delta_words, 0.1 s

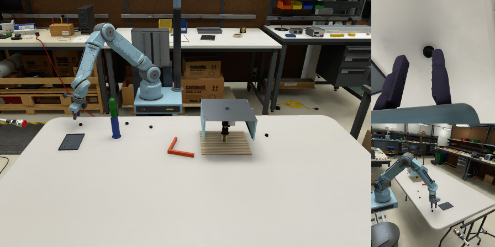R -605 749 1432, -26 96 4, 14 -1 99, 32. Base. Camera 811, 0 49 87, 100 -1 0

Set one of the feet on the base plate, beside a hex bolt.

R right 6 down 12 near 2 tipaway 1 tipleft 9 close 3
